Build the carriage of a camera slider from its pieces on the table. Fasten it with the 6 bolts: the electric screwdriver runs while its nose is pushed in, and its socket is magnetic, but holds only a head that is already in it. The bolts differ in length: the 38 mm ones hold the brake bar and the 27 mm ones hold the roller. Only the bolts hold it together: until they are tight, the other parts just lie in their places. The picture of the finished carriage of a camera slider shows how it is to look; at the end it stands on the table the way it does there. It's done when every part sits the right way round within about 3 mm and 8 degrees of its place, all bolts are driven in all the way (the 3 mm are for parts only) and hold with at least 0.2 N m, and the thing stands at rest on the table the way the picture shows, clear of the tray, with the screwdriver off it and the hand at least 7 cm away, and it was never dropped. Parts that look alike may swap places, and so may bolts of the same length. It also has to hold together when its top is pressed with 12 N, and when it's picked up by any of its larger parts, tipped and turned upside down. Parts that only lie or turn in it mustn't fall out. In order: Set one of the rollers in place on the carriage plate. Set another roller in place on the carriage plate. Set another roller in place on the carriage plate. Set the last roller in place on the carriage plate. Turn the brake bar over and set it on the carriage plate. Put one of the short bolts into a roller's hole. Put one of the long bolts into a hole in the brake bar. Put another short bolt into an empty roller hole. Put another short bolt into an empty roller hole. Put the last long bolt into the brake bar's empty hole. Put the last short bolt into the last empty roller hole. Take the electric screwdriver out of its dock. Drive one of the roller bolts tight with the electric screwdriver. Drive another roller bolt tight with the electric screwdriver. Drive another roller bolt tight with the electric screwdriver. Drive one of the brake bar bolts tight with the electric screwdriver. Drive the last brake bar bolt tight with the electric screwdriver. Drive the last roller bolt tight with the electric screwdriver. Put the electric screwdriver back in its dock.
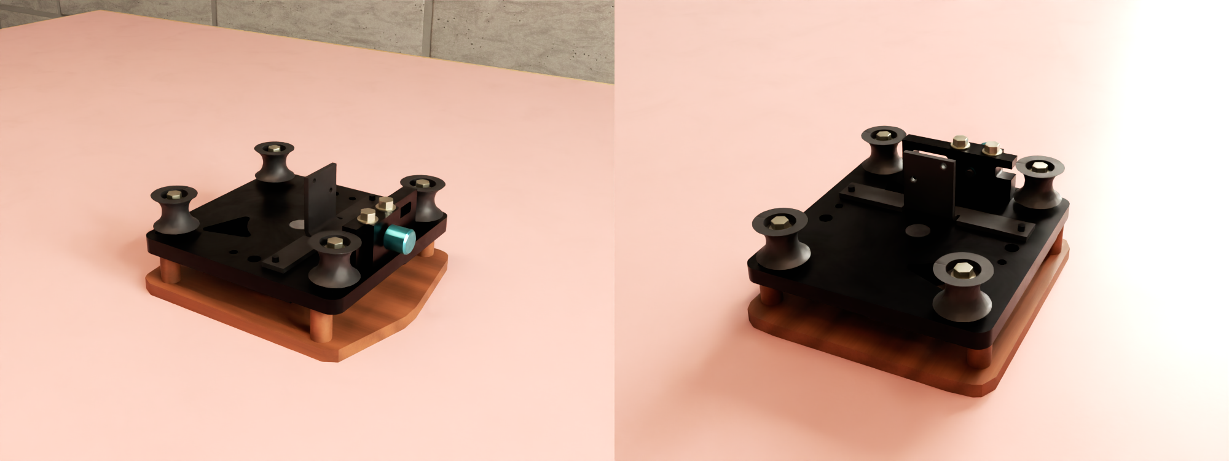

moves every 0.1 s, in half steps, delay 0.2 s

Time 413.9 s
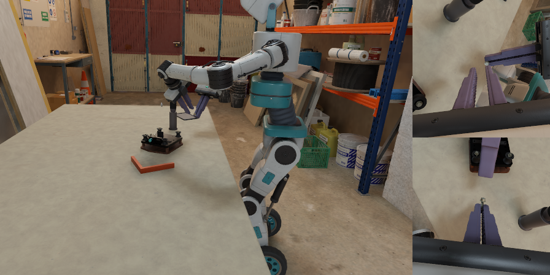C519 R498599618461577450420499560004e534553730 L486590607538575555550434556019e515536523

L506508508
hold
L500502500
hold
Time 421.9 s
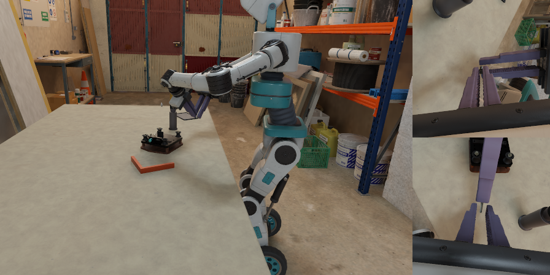C519 R498599618461577450420499560019e534553730 L490596614540571558543430557007e514540525

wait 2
L498498501
R502496503
R504490507 L498496497
R507482510 L496492491
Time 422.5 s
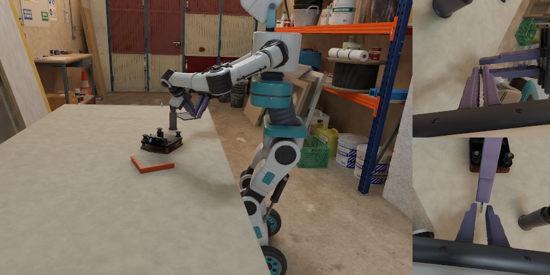C519 R498599618461577450420499560019e534553730 L490596614540571558543430557007e514540525

R505472514502504496540 L489488481496498501500
R501460519504510488540 L482488466489494502500
R495448521507516481540 L475492449481488503500
R486434522509524474540 L470496431473480506500
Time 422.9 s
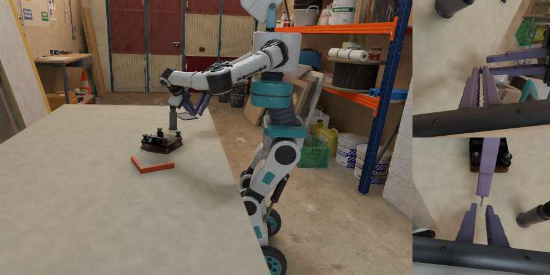C519 R499593621462579451421500562019e532549732 L489594611539573556542432559007e515537523

R474428522512532468527 L464498418468474510500
R467426522516538463500 L460498409463470513500
R458428524520542462500 L458498405460466515500
R452432525521546464500 L456496402461464517500
